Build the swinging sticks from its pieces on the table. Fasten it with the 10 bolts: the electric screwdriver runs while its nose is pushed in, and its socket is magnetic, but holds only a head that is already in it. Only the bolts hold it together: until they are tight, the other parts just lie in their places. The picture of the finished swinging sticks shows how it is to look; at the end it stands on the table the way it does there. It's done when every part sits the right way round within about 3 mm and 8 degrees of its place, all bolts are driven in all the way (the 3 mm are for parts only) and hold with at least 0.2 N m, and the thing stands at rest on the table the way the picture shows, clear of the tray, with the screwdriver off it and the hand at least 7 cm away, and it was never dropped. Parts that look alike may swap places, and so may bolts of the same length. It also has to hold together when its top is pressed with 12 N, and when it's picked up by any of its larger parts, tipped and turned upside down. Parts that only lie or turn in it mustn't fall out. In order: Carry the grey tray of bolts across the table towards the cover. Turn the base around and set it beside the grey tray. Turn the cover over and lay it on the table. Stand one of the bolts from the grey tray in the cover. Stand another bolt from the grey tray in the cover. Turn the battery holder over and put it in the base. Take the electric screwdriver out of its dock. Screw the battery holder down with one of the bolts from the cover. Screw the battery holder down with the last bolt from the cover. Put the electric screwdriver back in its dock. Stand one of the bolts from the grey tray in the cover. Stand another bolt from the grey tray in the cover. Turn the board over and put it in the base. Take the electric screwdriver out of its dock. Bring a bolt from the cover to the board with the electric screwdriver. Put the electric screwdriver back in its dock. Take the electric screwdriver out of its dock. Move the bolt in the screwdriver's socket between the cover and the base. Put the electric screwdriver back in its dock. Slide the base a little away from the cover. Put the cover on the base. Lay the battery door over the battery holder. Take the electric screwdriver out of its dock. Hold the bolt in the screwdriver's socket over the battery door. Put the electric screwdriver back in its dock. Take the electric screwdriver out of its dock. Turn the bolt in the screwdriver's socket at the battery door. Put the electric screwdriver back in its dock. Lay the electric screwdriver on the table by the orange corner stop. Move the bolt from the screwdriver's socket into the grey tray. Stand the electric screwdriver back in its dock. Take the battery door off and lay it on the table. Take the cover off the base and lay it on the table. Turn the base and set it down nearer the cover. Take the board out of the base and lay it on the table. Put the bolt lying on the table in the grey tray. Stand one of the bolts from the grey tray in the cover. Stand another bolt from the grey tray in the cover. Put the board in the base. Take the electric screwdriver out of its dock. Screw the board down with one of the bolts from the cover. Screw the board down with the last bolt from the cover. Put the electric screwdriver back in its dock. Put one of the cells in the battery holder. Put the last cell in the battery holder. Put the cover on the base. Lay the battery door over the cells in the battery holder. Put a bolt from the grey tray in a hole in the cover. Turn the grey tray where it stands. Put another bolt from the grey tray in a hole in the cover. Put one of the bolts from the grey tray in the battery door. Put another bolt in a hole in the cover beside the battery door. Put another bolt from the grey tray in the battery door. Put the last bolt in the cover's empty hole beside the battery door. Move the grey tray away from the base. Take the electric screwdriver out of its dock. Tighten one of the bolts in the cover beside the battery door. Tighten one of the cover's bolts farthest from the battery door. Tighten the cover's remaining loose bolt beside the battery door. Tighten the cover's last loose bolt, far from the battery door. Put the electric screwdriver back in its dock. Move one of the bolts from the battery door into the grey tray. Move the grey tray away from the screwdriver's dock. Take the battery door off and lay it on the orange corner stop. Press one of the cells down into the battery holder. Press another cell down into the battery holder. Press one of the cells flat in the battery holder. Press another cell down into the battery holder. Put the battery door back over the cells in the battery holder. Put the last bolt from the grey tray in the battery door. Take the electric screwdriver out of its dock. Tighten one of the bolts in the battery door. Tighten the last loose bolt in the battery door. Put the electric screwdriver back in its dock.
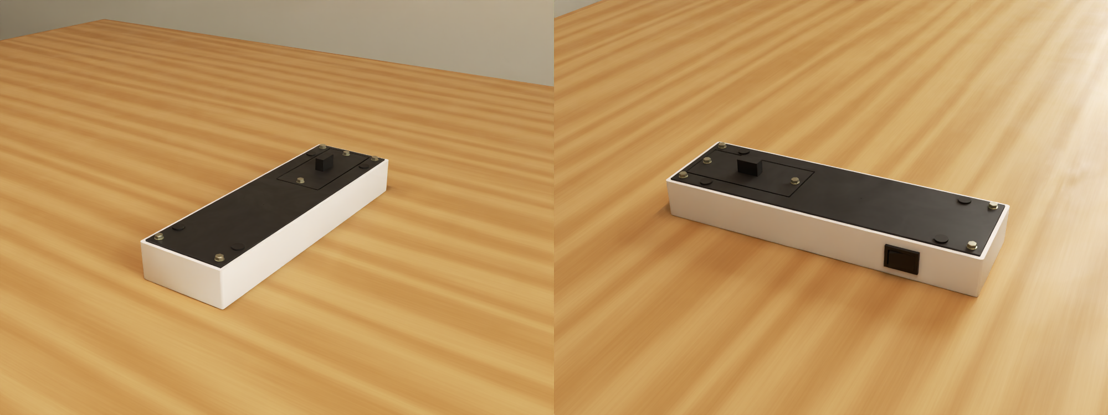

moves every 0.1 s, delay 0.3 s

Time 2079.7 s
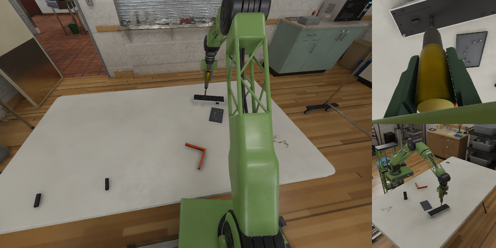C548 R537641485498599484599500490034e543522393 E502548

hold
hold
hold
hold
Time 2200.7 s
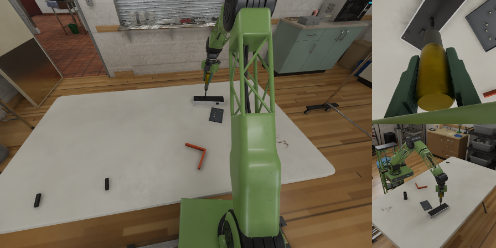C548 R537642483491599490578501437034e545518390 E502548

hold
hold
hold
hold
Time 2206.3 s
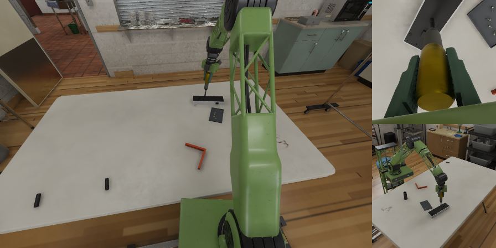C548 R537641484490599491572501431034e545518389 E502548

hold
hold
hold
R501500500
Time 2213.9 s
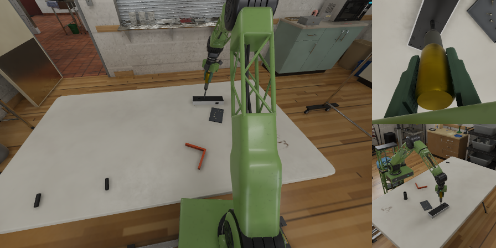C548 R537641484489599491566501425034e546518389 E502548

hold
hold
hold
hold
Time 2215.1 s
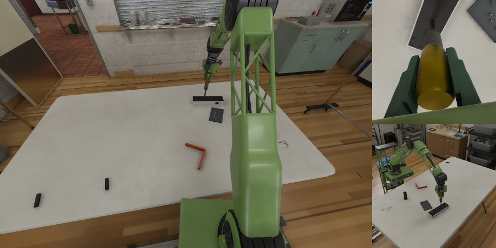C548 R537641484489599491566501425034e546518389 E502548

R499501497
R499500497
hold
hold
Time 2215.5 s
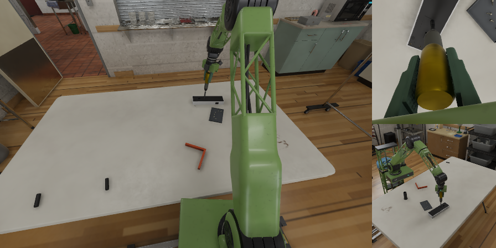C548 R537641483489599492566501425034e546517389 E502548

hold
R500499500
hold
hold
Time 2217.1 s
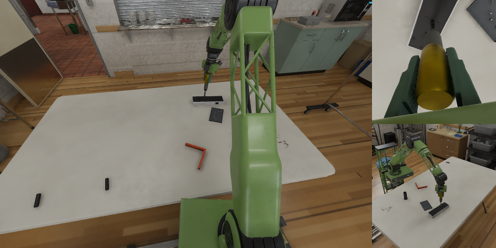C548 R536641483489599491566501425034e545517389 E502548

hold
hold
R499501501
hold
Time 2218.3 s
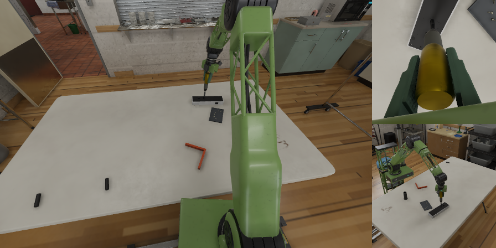C548 R536641483489599492566501425034e545517389 E502548

hold
hold
hold
hold
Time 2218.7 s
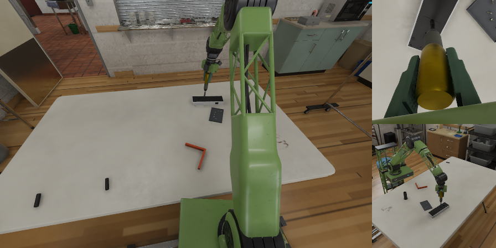C548 R536641483490599491566500425034e545517389 E502548

R500501499
hold
hold
hold
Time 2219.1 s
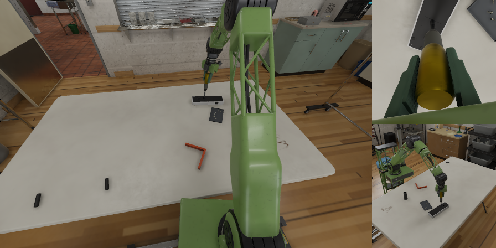C548 R536641483489599491566501425034e545517389 E502548

hold
hold
hold
hold
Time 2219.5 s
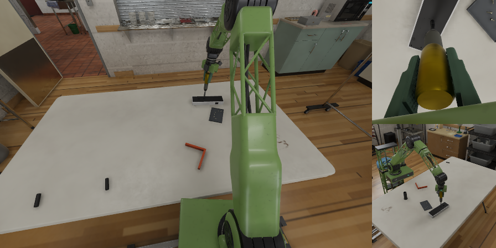C548 R536641483489599491566501425034e545517389 E502548

hold
hold
R500501500
hold
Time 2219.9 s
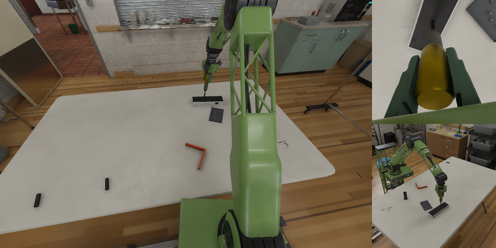C548 R536641483489599491566500425034e545517389 E502548

hold
R500502500
hold
hold
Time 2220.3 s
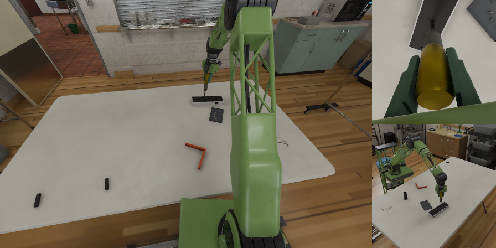C548 R536641483489599491566501425034e545517389 E502548

R500502500
hold
hold
hold
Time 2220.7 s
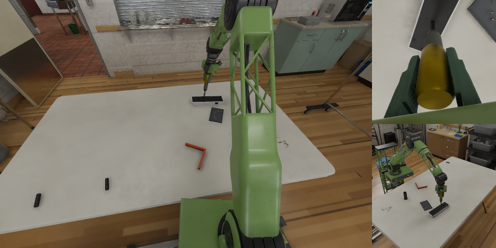C548 R536641483489599492566501425034e545517389 E502548

hold
hold
hold
hold
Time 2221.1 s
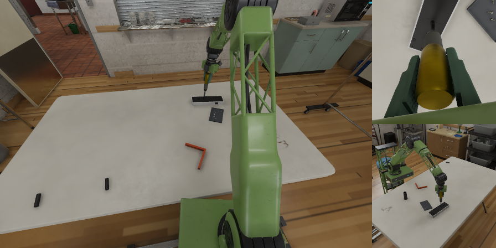C548 R536641483489599492566501425034e545517389 E502548

hold
hold
hold
hold
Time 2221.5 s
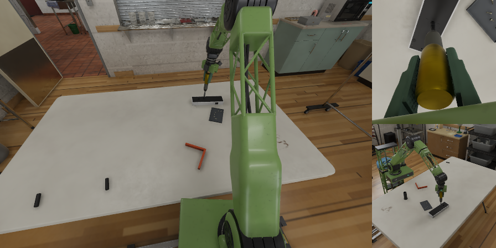C548 R536641483489599491566501425034e545517389 E502548

hold
hold
hold
hold
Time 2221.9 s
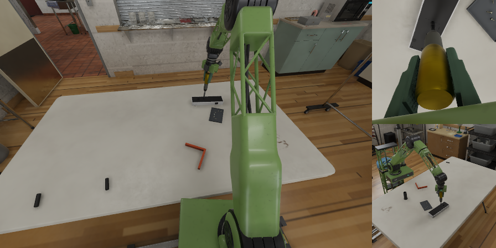C548 R536641483489599491566501425034e545517389 E502548

hold
hold
hold
hold
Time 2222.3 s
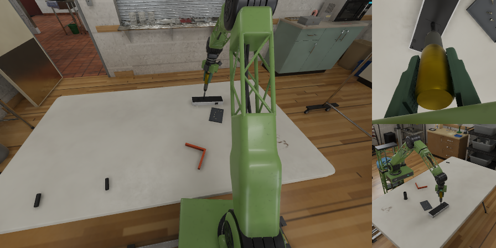C548 R536641483489599492566501425034e545517389 E502548

hold
R500501500500503501500
R500501501500508500500
R500501500500507500500
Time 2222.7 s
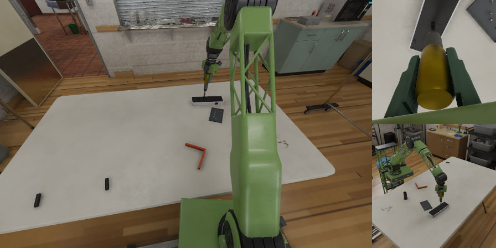C548 R536641483489599492566501425034e545517389 E502548

R500502500500503500500
R500500500
R500499500
R499499501
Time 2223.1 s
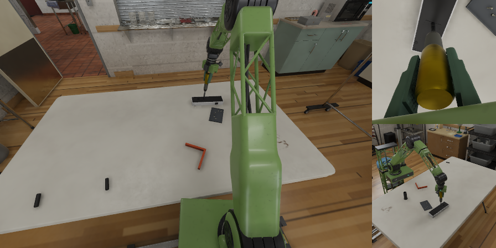C548 R536642483489599492559500420034e545517389 E502548

R499498501
hold
hold
hold
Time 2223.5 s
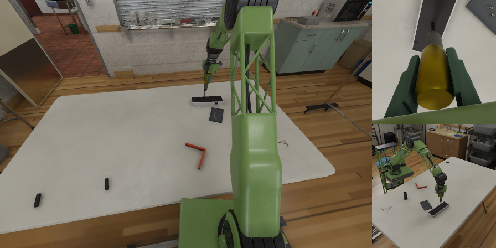C548 R536641483489599492559500419034e545517389 E502548

hold
hold
hold
hold
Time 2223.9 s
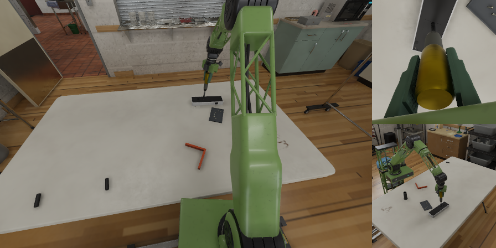C548 R536641483488599492559501419034e545517389 E502548

hold
hold
hold
hold
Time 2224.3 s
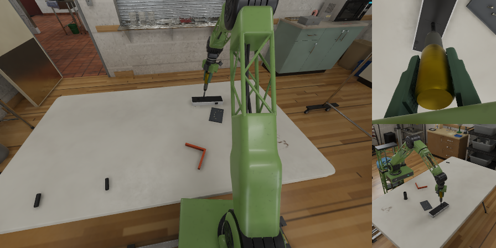C548 R536641483488599492559501419034e545517389 E502548

hold
hold
hold
hold
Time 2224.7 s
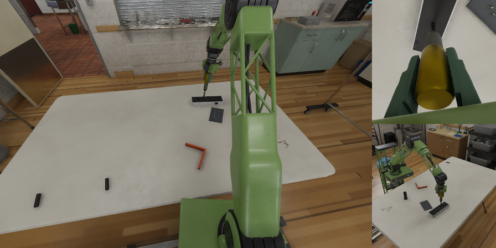C548 R536641483488599492559501419034e545517389 E502548

hold
hold
hold
hold
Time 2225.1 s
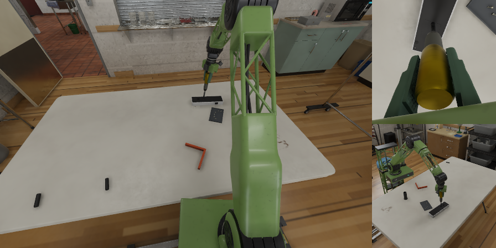C548 R536641483488599492559501419034e545517389 E502548

hold
hold
hold
hold
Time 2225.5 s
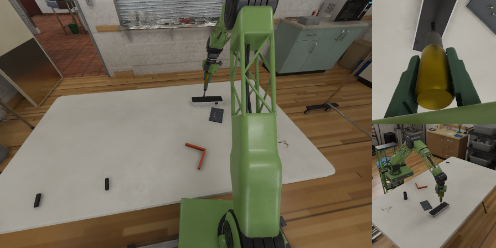C548 R536641483488599492559501419034e545517389 E502548

hold
hold
R500499499
R501499497
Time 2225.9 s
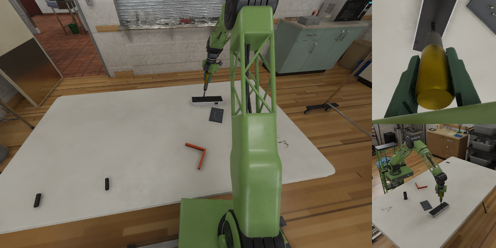C548 R536641483488599492559501419034e545517389 E502548

R501499494
R501499495
hold
hold
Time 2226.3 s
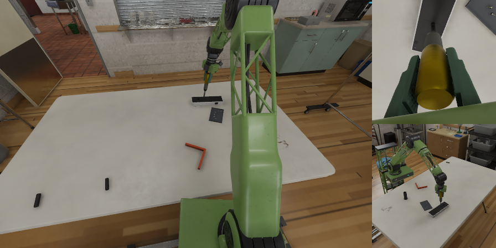C548 R536641482488599493559501419034e545516388 E502548

hold
hold
hold
hold
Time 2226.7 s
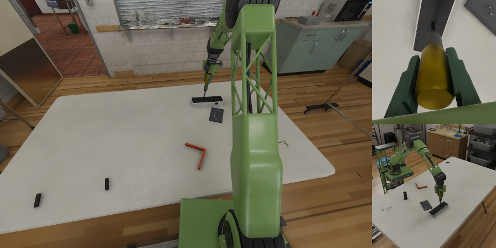C548 R537641481488599493559501419034e546516387 E502548

hold
hold
hold
R500500500
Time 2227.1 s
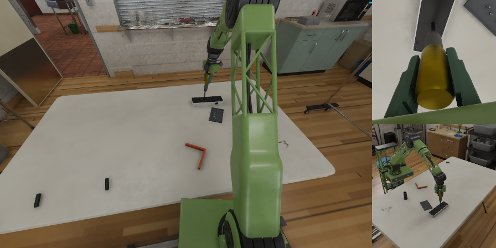C548 R537641481488599492559501419034e546516387 E502548

R500501500
hold
R500501500
R500500500
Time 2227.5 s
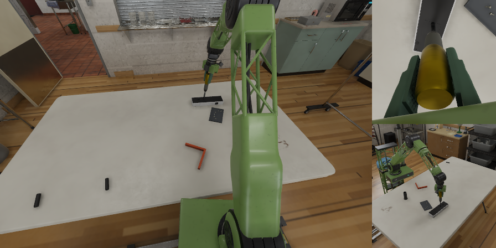C548 R537641481488599493559501419034e546516388 E502548

hold
hold
hold
hold
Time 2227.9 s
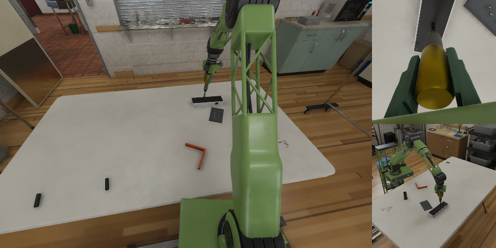C548 R537641481488599492559500419034e546516388 E502548

hold
hold
hold
hold
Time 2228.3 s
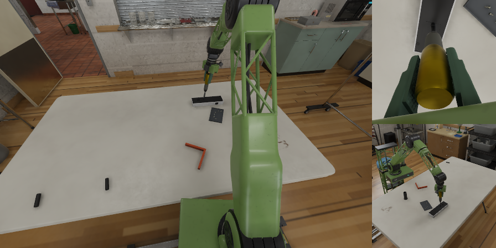C548 R537641481489599492559500419034e546516388 E502548

hold
R500501500
hold
hold
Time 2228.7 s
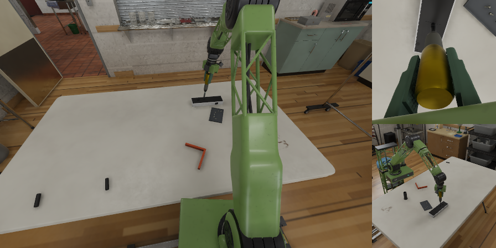C548 R537641481488599492559501419034e546516388 E502548

hold
R500502500
R500501500
hold
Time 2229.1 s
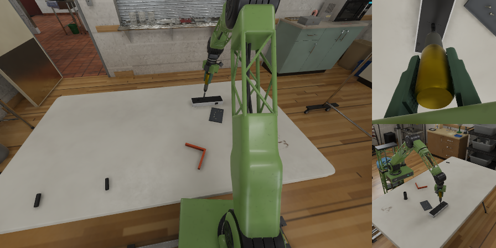C548 R537641481488599493559501419034e546516388 E502548

hold
hold
hold
hold
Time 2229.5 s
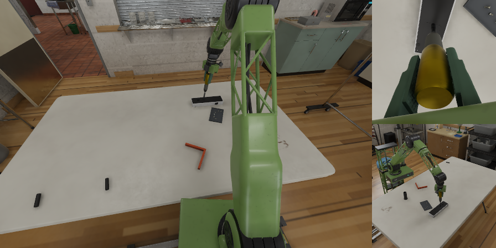C548 R537641481489599492559500419034e546516388 E502548

hold
hold
hold
hold
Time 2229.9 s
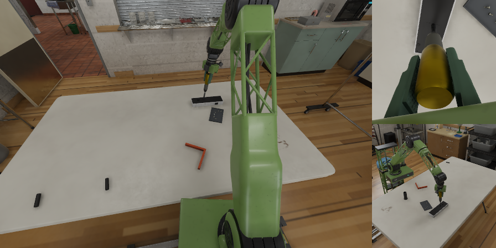C548 R537641481489599492559500419034e545516388 E502548

hold
hold
hold
hold
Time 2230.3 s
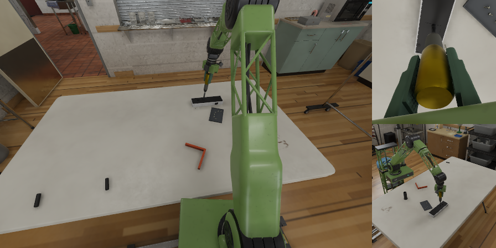C548 R537641481489599492559500419034e546516388 E502548

hold
hold
hold
hold
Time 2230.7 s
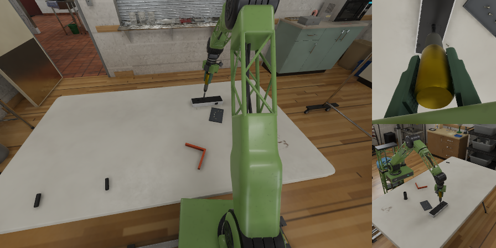C548 R537641481489599491559500419034e546516388 E502548

R499501500501501501500
R499501500501505501500
R500501500501509501500
hold
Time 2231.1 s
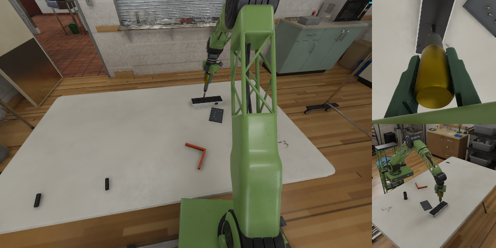C548 R537641481489599492559500419034e545516388 E502548

hold
R499500501
R499499501
hold
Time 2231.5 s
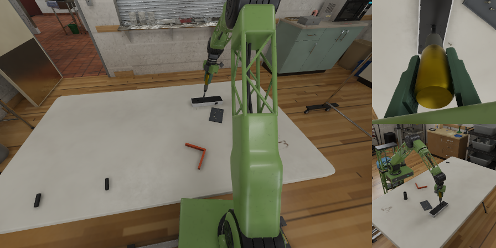C548 R537641481488599493552500415034e546516388 E502548

R500498500
R500498500500501500500
hold
hold
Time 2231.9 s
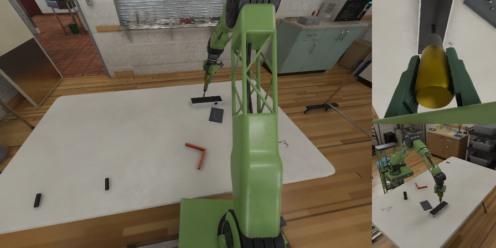C548 R537641481488599493552501415034e546515387 E502548

hold
hold
hold
hold
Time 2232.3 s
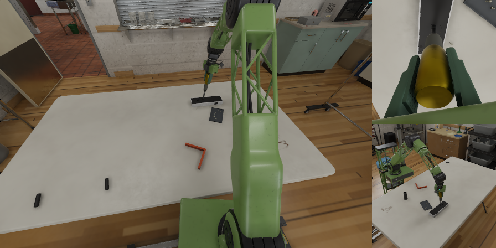C548 R537641481488599493551501414034e546515387 E502548

hold
hold
hold
hold
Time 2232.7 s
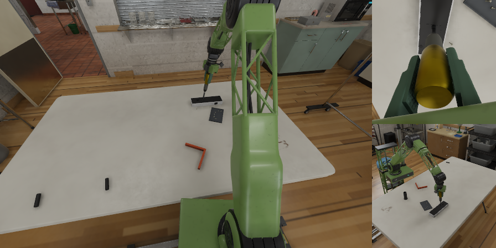C548 R537641481488599493551501414034e546515387 E502548

hold
hold
hold
hold
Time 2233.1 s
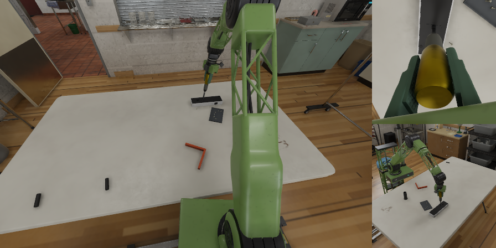C548 R537641481488599493551501414034e546515387 E502548

hold
hold
hold
hold
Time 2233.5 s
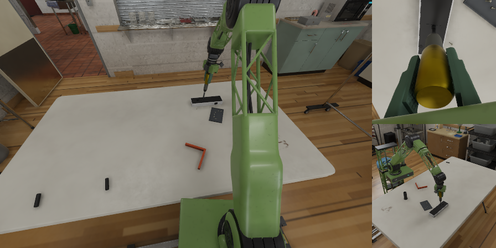C548 R537641481488599493551501414034e546515387 E502548

hold
hold
hold
hold
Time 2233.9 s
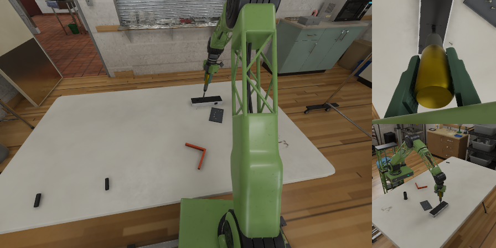C548 R537641481488599493551501414034e546515387 E502548

hold
hold
hold
R500500497
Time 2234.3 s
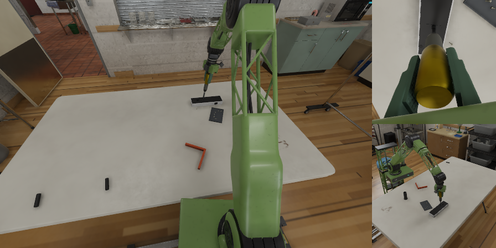C548 R537641481488599493551501414034e546515387 E502548

R500500494
R500499494
hold
hold
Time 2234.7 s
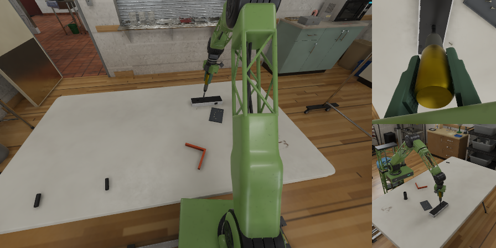C548 R537641481488599494551502414034e546515387 E502548

hold
hold
hold
hold
